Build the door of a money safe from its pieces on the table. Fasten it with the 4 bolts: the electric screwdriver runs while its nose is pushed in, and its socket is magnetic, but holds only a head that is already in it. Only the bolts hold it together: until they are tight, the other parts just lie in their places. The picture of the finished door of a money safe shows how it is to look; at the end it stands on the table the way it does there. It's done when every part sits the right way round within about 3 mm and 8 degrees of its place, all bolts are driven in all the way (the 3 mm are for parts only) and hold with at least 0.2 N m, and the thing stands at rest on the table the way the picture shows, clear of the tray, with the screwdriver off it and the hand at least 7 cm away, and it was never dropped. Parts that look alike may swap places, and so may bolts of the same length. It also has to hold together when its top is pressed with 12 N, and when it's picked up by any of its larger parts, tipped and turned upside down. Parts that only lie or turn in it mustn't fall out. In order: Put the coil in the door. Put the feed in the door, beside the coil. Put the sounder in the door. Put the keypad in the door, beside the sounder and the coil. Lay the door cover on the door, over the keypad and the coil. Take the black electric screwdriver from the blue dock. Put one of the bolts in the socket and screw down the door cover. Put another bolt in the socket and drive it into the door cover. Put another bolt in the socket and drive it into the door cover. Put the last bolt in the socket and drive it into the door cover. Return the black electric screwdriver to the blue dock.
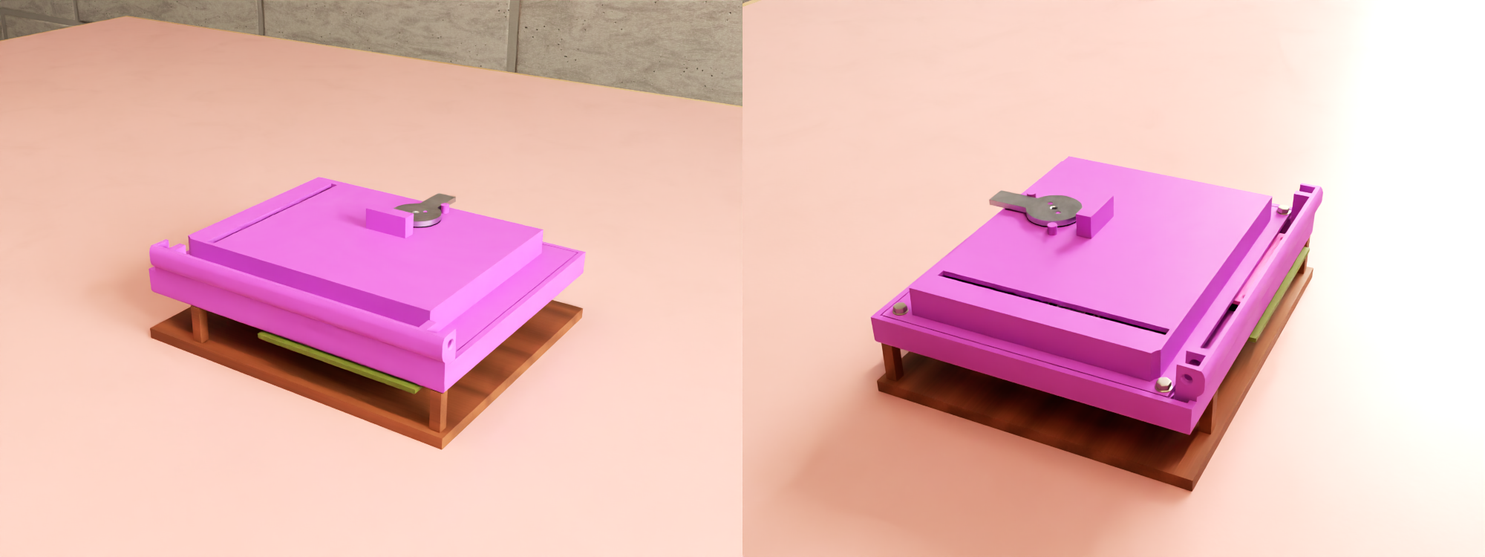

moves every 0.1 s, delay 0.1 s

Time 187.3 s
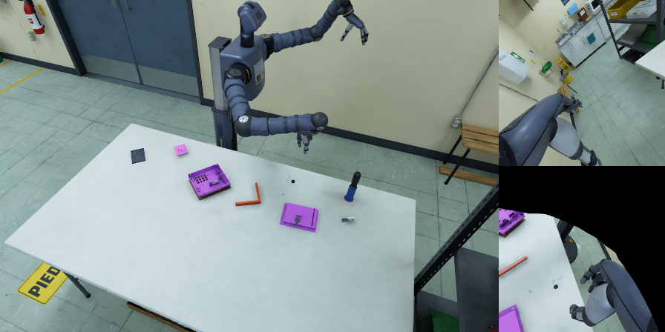C546 R566749520504599485473516595027t515518624i515576625m507543574r490541566l479539559e499709511 L647682663500600500408500539096t515512623i521394624m504394625r487393622l472396602e608696720

B558500499
R500500499 L500500499500501500500 B562500499
B565500499
L502501501 B568500500
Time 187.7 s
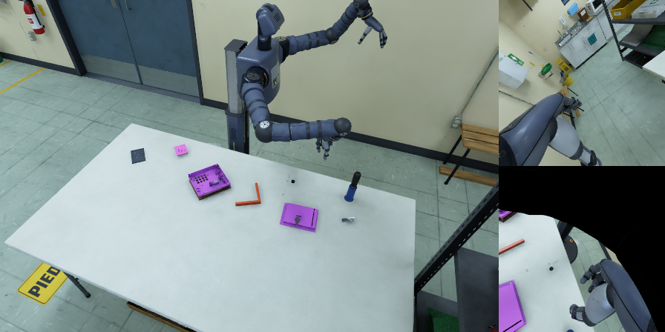C546 R592749509504599485473516595027t515518624i515576625m507543574r490541566l479539559e528709499 L673682651500600500408500539096t515512623i521394624m504394625r487393622l472396602e637696708

B569500500
B568500500
B566500499
L499500499 B563500499
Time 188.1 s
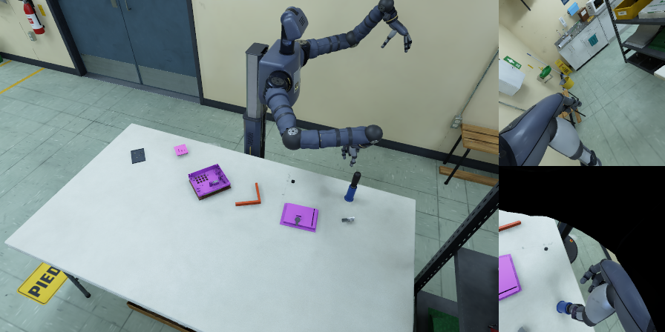C546 R617749498504599485473516595027t515518624i515576625m507543574r490541566l479539559e549709490 L698683641500600500408500540096t515512623i521394624m504394625r487393622l472396602e658696699

R498500500 B560500499
B555500499
R500500501 L498499502 B549500500
B541500500
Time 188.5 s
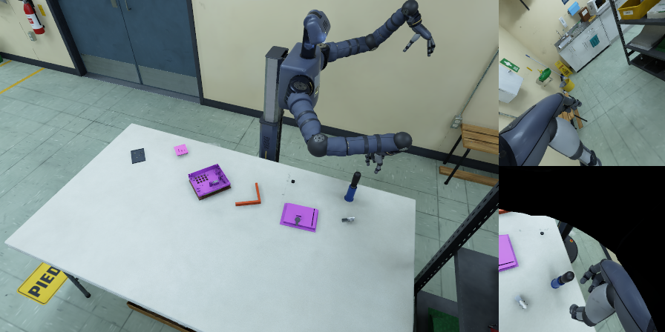C546 R640749487504599485473516595027t515518624i515576625m507543574r490541566l479539559e573709480 L722683630500600500408500540096t515512623i521394624m504394625r487393622l472396602e683696688

B534500500
R497498501 B526500500
B517500500
B508500499
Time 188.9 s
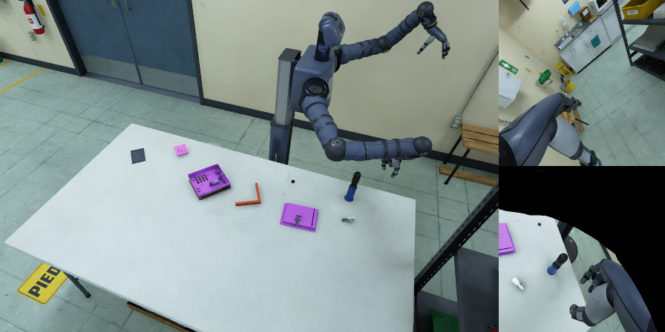C546 R656749481503599485473516595027t515518624i515576625m507543574r490541566l479539559e588709473 L737683624500600500408500540096t515512623i521394624m504394625r487393622l472396602e698696682

R495498500500501499500 L497498498 B502500493
R488498496500502499500 L498498490500502500500 B500500478
R478500489500504500500 L499499476500504500500 B499500460
R470502483500506500500 L499500463501506500500 B499500446
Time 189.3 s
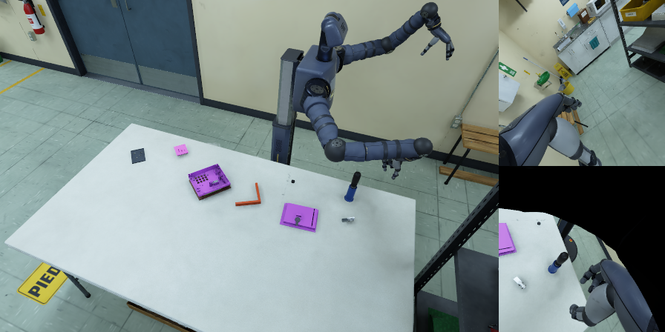C546 R651749478503599484477516596027t515518624i515576625m507543574r490541566l479539559e583709472 L738683618499600500410500543096t515512623i521394624m504394625r487393622l472396602e701695677

R470502484501506500500 L497500462501506499500 B500500441
R479500491501504500500e479494501 L496499476500504499500 B501500445
R496499500500501500500 L499499498 B500500457
R515497507499498500500 L506500519499497500500 B500500475
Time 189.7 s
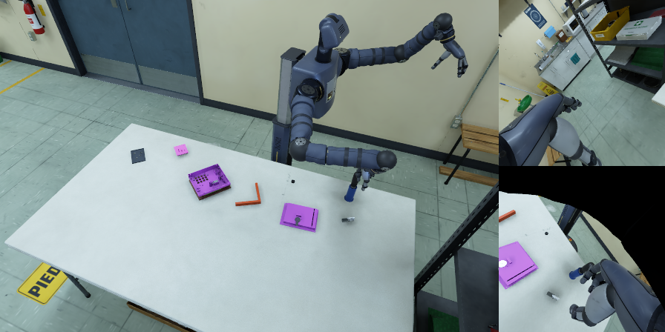C546 R613750463499599485503515599027t515518624i515576625m507543574r490541566l479539559e544707476 L733683574500600501424499565096t515512623i521394624m504394625r487393622l472396602e711694643

R530498511499495500500 L510501534499494500500
R536499511500493501500 L511501538499494500500
R528500508500494501500 L507501528500495501500
R514500503 L502500514
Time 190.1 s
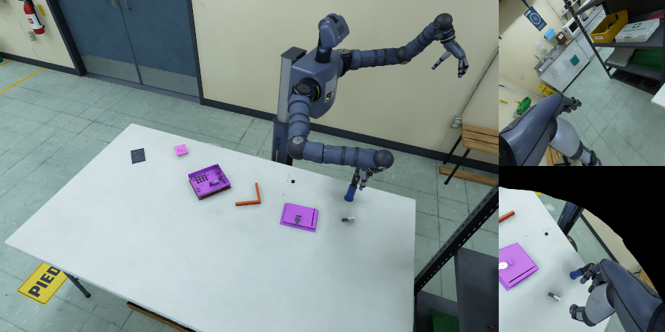C546 R619749466500599484499516599027t515518624i515576625m507543574r490541566l479539559e551708475 L735683582500600500422500562096t515512623i521394624m504394625r487393622l472396602e712696648

L498499504
R499500500
R500500501
L501500502500499500500
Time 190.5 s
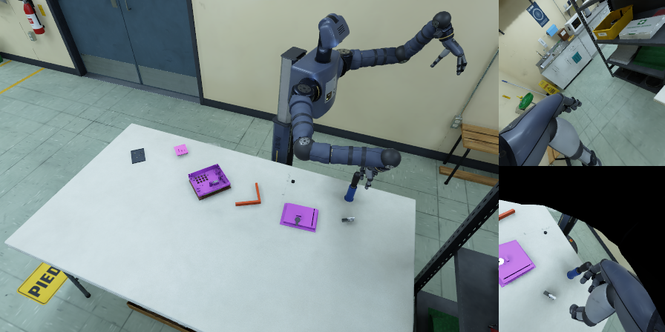C546 R623749467500599484497516599027t515518624i515576625m507543574r490541566l479539559e555708475 L735683586500600500420500561096t515512623i521394624m504394625r487393622l472396602e712696651

hold
L500500500
hold
hold
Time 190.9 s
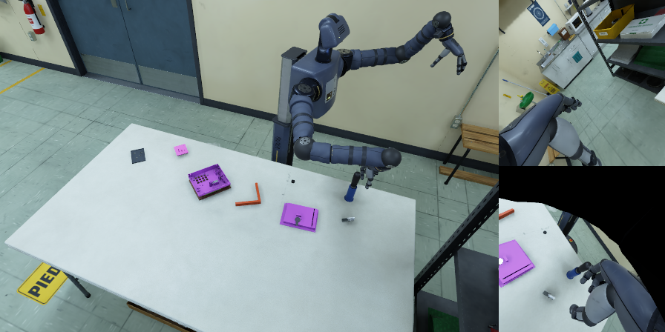C546 R623749467500599484497516599027t515518624i515576625m507543574r490541566l479539559e555708475 L736683586500600500420500560096t515512623i521394624m504394625r487393622l472396602e712696651

hold
L500500501
hold
hold
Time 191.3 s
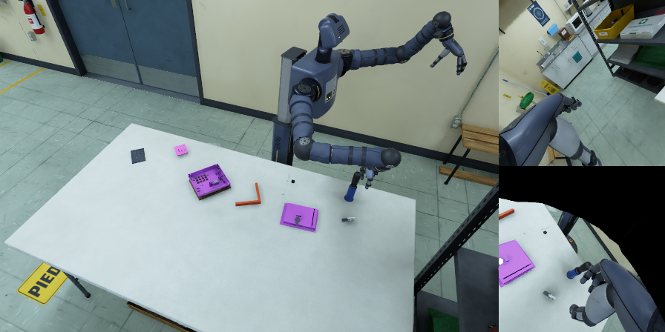C546 R623749467500599484497516599027t515518624i515576625m507543574r490541566l479539559e555708475 L736683586500600500420500560096t515512623i521394624m504394625r487393622l472396602e712696651

hold
hold
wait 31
R500503500
R500511500
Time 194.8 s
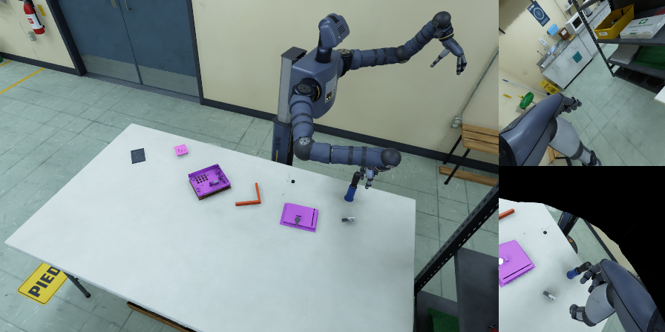C546 R623749467500599484497516599027t515518624i515576625m507543574r490541566l479539559e555708475 L736683586500600500420500560096t515512623i521394624m504394625r487393622l472396602e712696651

R500522501
R500533501
R500541501
R500546500
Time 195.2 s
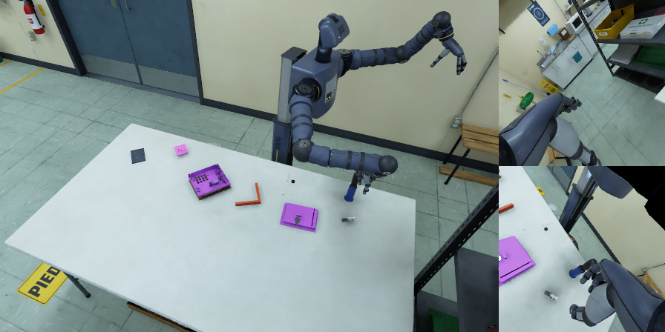C546 R623763467500599484497516599027t515518624i515576625m507543574r490541566l479539559e555713475 L736683586500600500420500560096t515512623i521394624m504394625r487393622l472396602e712696651

R499548499
R499548500
R500548501500499499500
R500548502
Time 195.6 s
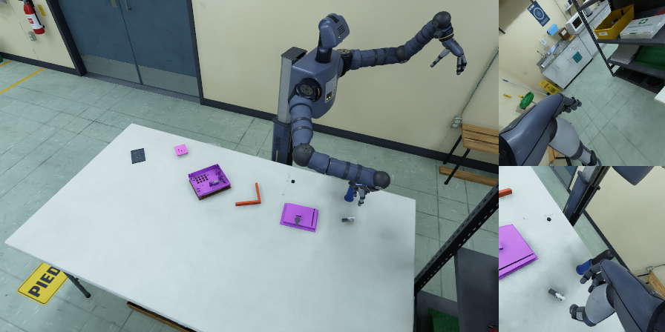C546 R623784467500599484496516599027t515518624i515576625m507543574r490541566l479539559e556720476 L736683586500600500420500560096t515512623i521394624m504394625r487393622l472396602e712696651

R499546501
R499541501
R499534500
R499525500
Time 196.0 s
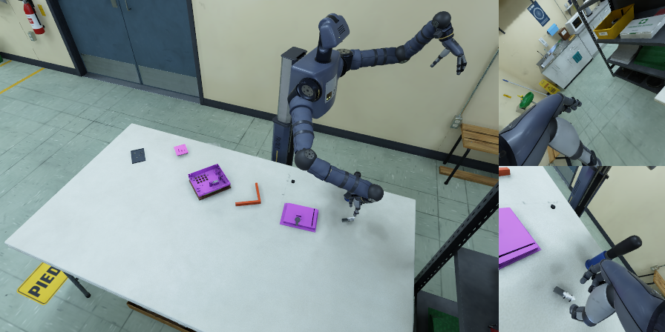C546 R623801467500599485496515599027t515518624i515576625m507543574r490541566l479539559e558725478 L736683586500600500420500560096t515512623i521394624m504394625r487393622l472396602e712696651

R500515500
R500506501
hold
hold
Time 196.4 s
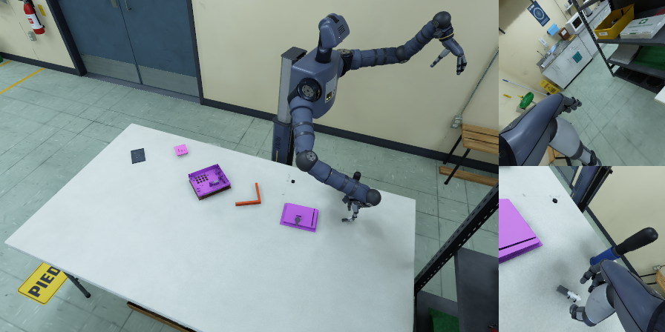C546 R623807468500599484496516599027t515518624i515576625m507543574r490541566l479539559e560729479 L736683586500600500420500560096t515512623i521394624m504394625r487393622l472396602e712696651

hold
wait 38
R499504501
R498509503
R498514505
